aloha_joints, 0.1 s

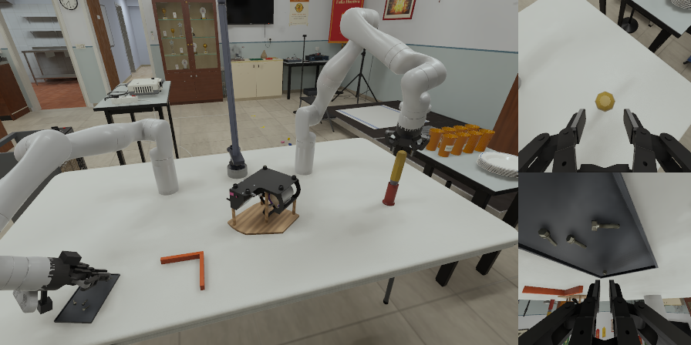R joints -34 78 -21 36 0 108 -29, 538 -494 802, -44 56 -71, -78 -62 0, 13. L joints -18 30 -9 85 28 85 47, 432 540 1015, -35 35 -87, 71 71 0, 55. Camera 1146 -181 1410, -85 22 -49, 25 97 -1
[-0.308, 0.518, -0.154, 1.483, 0.494, 1.488, 0.818, 0.64, -0.595, 1.366, -0.360, 0.623, -0.007, 1.881, -0.514, 0.15]

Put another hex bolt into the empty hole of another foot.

[-0.308, 0.518, -0.154, 1.483, 0.494, 1.488, 0.818, 0.64, -0.595, 1.371, -0.359, 0.622, -0.007, 1.878, -0.512, 0.15]
